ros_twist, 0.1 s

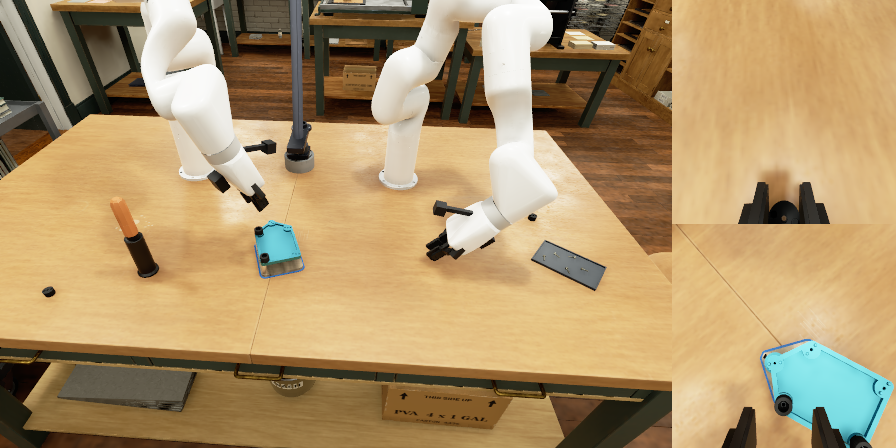R 402 -43 916, -27 23 -94, 66 75 0, 38. L 422 400 801, -6 -64 -76, -100 8 1, 20. Camera 1093 190 1427, -76 -5 -64, -7 100 1

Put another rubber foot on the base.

right_twist: {linear: {x: 0.070, y: 0.013, z: 0.127}, angular: {x: -0.05, y: 0.21, z: -0.90}}
right_gripper: {position: 0.038}
left_twist: {linear: {x: 0.046, y: -0.038, z: 0.136}, angular: {x: -0.18, y: 0.48, z: 0.54}}
left_gripper: {position: 0.000}
